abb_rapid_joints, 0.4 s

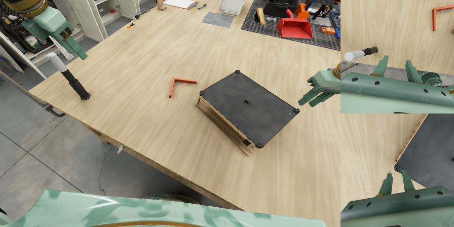R joints 68 65 -48 87 -148 124 156, 511 -465 900, 0 0 -100, 7 100 0, 27. L joints 109 63 -81 102 131 -113 50, 529 335 1039, 21 -9 -97, -44 -90 -1, 47. Torso joints 257. Base. Camera 171 6 1278, 54 5 -84, 9 -100 0
T_ROB_R: MoveAbsJ [67.9,64.6,-48.3,86.7,-147.8,124.2,156.4], vmax, fine, tool0;
T_ROB_R: g_MoveTo 26.6;
T_ROB_L: MoveAbsJ [109.4,63.3,-81.0,101.5,130.9,-113.2,49.9], vmax, fine, tool0;
T_ROB_L: g_MoveTo 47.5;
Set_torso [256.5];
Set_base [0.0,0.0,0.0];

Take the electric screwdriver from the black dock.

T_ROB_L: MoveAbsJ [115.0,68.0,-87.1,107.1,119.2,-115.5,88.2], vmax, fine, tool0;
